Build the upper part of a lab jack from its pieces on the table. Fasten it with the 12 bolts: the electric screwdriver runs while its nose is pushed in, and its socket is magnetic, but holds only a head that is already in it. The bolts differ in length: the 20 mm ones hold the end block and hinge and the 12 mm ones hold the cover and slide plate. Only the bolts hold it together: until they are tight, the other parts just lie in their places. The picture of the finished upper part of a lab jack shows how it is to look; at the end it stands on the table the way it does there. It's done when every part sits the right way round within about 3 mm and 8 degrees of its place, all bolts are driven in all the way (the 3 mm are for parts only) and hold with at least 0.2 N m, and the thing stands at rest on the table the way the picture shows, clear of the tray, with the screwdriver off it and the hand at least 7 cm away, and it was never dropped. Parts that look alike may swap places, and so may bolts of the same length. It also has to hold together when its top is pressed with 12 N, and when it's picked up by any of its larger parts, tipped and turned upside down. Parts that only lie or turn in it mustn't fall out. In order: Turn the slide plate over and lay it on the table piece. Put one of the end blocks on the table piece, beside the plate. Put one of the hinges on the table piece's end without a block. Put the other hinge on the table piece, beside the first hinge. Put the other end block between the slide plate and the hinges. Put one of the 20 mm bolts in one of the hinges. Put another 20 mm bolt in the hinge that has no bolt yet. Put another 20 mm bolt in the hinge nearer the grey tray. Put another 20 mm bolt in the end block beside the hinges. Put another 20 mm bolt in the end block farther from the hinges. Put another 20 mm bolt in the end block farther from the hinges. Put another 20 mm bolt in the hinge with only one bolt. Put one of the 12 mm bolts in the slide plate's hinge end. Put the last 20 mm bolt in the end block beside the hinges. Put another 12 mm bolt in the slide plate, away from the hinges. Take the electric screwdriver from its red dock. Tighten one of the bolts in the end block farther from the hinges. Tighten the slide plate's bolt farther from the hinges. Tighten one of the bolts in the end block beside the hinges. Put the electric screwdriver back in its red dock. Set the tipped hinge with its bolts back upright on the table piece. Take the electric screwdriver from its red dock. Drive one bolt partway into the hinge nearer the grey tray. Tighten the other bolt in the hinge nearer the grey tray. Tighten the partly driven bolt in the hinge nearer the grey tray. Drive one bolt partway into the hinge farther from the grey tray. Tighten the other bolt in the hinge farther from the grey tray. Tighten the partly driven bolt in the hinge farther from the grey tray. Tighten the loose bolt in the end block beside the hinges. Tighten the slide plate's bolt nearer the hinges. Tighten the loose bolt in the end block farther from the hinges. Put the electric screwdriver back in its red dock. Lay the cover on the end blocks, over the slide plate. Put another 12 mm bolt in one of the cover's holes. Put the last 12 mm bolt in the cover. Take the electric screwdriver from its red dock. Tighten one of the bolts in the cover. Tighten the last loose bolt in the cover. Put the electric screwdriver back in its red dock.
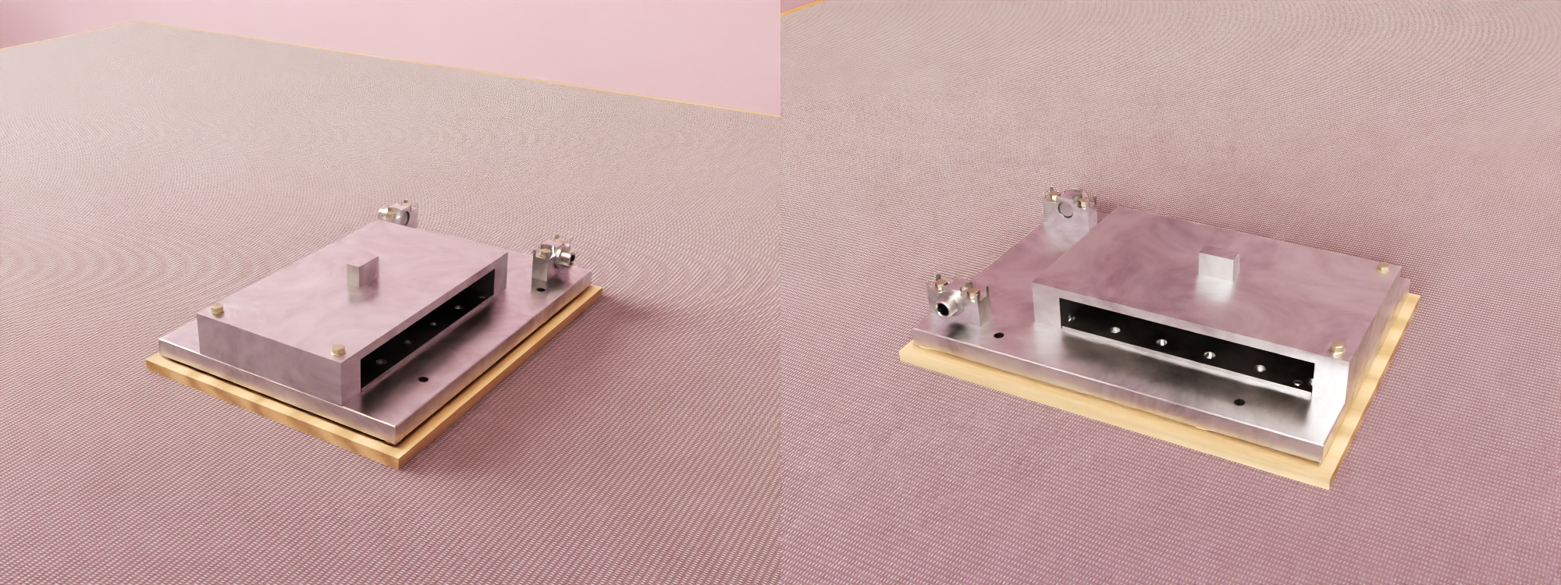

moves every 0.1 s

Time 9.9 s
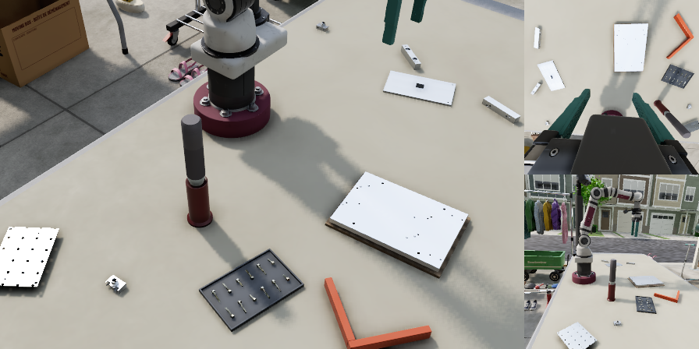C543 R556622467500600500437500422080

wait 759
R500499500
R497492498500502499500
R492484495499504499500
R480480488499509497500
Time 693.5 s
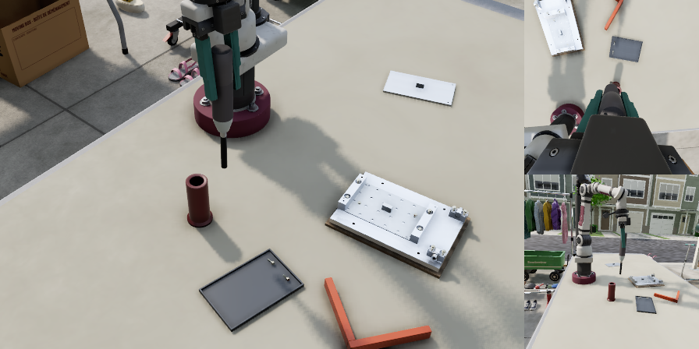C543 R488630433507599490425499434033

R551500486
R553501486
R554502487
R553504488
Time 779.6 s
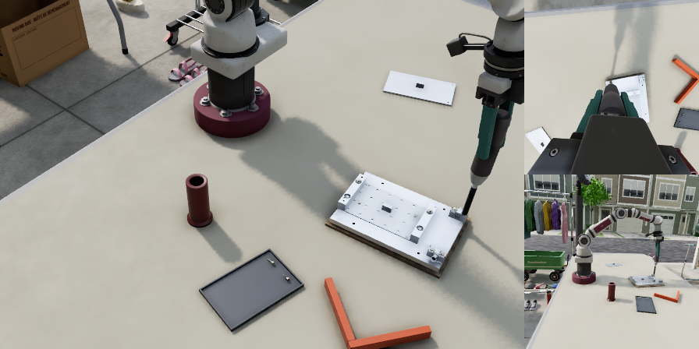C543 R593657434509599489425499434033

hold
R500504500
R500505500
R500505500
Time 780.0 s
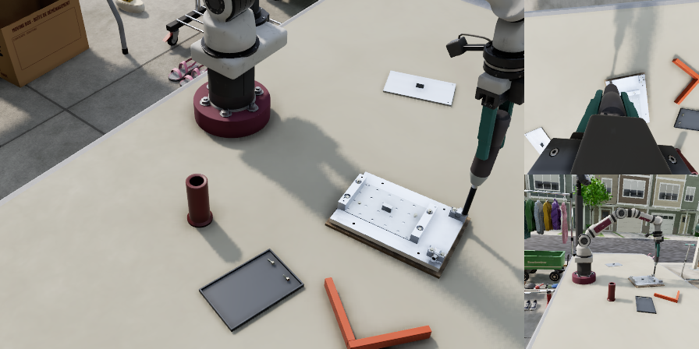C543 R593658434509599489425499434033

hold
R500504500
hold
R501504500
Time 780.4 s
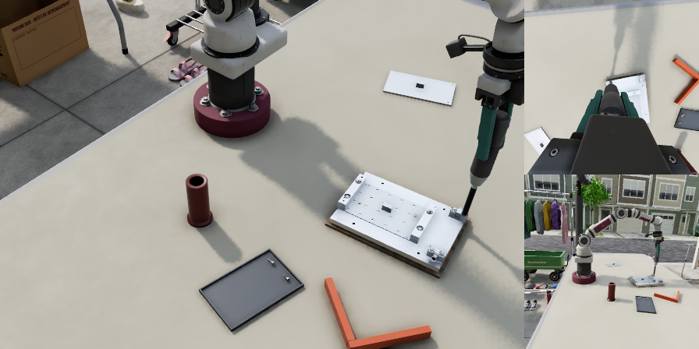C543 R593658434509599489425499434033

hold
hold
R500504500
hold
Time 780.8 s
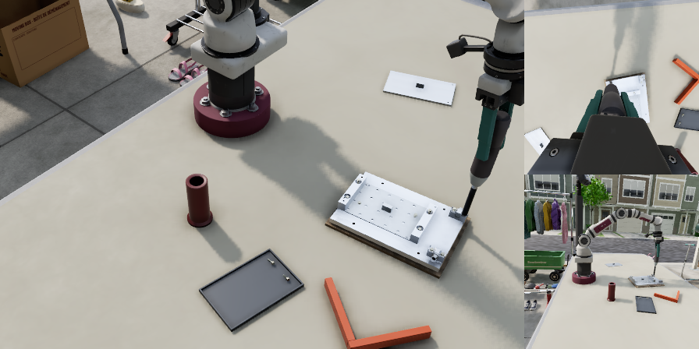C543 R593658434508599489425499434033

R500504500
hold
hold
hold
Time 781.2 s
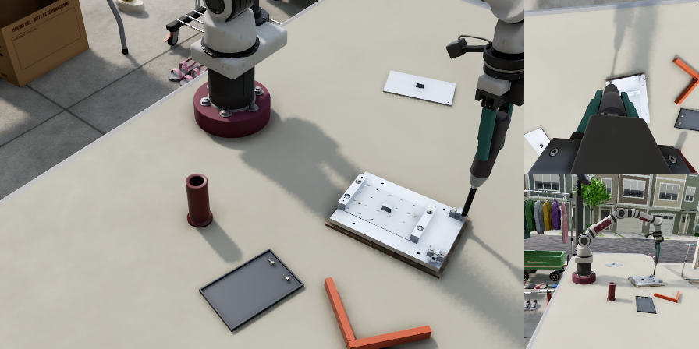C543 R593658434508599489425499434033

hold
hold
R500504500
hold
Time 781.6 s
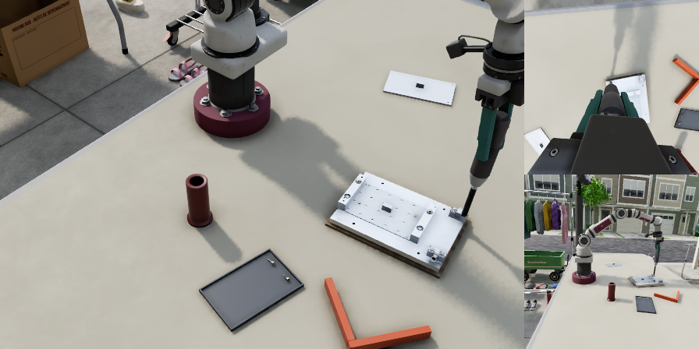C543 R593658434508599489425499434033

hold
hold
hold
hold
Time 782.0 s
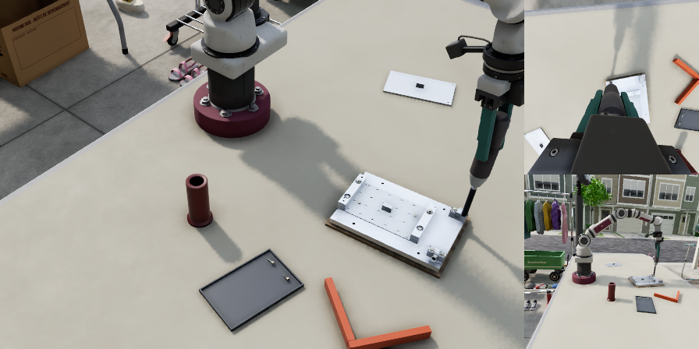C543 R593659434509599489425499434033

R500504500
hold
hold
hold
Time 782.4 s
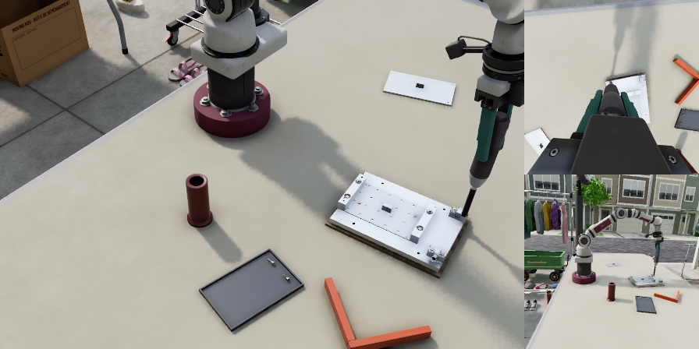C543 R593659434509599489425499434033

R500504499
hold
hold
hold
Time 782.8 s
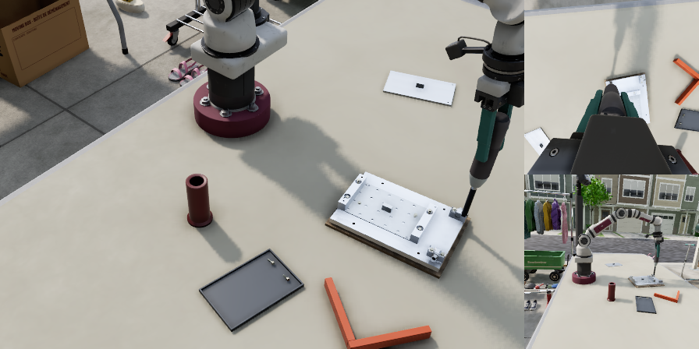C543 R593659434509599489425499434033

hold
hold
hold
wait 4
R500502500
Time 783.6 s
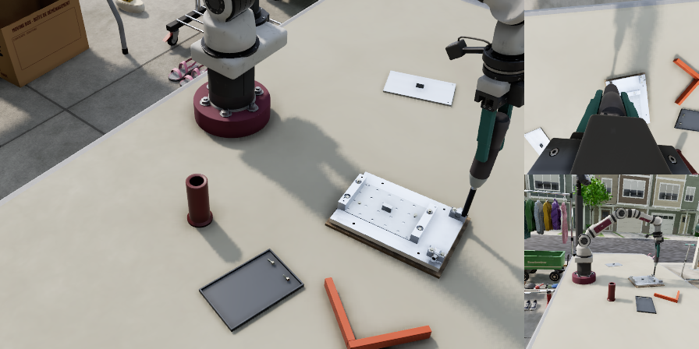C543 R593659434509599489425499434033

R500499500
R500496500
R500493500
R500490500
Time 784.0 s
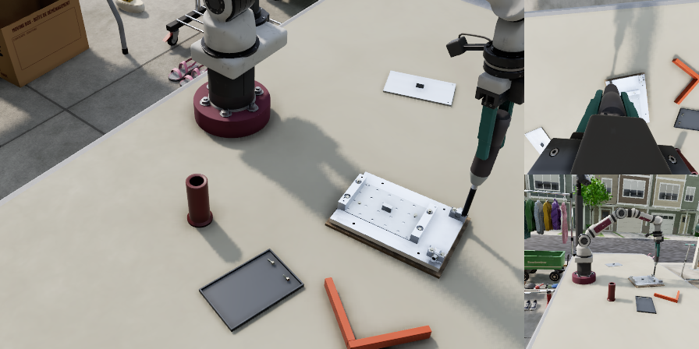C543 R593657434509599489425499434033

R499487500
R497490502
R492493505
R489497507
